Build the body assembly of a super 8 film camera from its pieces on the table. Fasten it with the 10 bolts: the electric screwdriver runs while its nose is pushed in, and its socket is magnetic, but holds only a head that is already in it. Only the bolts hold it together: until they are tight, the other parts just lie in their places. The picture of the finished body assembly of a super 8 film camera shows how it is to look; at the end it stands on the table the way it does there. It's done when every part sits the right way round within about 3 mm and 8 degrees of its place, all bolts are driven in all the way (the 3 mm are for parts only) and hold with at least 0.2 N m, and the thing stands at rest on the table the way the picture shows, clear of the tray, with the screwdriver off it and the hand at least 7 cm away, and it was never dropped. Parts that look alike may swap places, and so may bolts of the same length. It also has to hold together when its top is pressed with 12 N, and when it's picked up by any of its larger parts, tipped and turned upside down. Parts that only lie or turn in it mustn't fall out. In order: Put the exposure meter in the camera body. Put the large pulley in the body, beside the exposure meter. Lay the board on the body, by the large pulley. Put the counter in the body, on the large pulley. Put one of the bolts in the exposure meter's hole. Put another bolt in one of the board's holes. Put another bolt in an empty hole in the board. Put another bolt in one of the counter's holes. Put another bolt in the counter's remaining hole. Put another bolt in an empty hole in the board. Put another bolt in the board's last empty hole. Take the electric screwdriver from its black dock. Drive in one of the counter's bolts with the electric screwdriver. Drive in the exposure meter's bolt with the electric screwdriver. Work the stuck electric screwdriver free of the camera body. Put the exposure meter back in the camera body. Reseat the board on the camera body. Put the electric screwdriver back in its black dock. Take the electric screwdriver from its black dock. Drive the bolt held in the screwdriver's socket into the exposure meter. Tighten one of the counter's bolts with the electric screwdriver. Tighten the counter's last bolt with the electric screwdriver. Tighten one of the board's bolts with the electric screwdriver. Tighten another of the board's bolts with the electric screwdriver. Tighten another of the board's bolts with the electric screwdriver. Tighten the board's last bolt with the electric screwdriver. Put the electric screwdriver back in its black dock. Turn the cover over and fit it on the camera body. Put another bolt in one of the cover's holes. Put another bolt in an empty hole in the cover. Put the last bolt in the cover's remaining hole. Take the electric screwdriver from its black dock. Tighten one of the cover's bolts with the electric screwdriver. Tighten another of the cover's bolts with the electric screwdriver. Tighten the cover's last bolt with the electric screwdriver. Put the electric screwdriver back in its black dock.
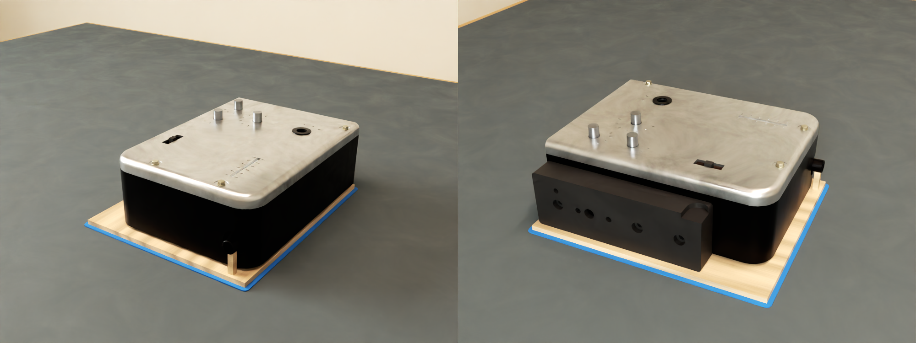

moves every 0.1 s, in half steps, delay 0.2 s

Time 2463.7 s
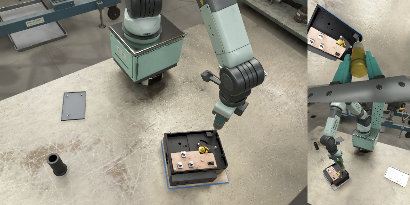C553 R565648348516597518558476578034e518543393

R496506498
R496504498
R498500501505500497500
R502498503502500499500
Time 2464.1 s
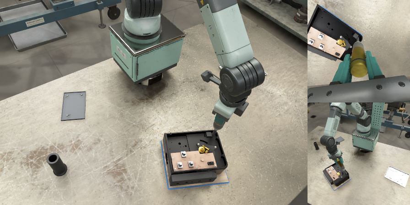C553 R565648348516597518558476578034e519544392

R502498503502500499500
R502498503502500499500
R499498503
hold
